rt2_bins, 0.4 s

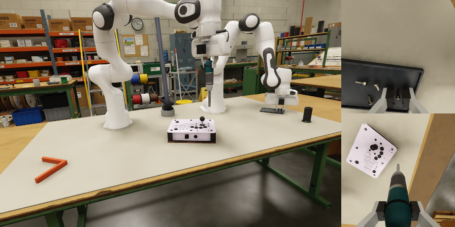R 559 23 1130, 0 0 -100, 98 17 1, 34. L 299 731 778, 0 0 -100, 71 71 0, 12. Camera 1278 -384 1172, -91 29 -29, 32 95 -5

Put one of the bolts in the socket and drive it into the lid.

0 128 128 128 128 128 128 255 128 128 127 128 128 128 218
